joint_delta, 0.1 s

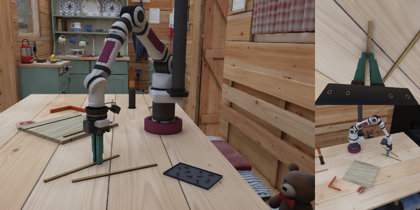R joints -53 49 95 -11 42 3, 261 348 773, 0 0 -100, -64 77 0, 8. Camera 188 1221 1149, -13 -97 -22, -99 12 2

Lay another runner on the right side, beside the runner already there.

R500495501499505499492
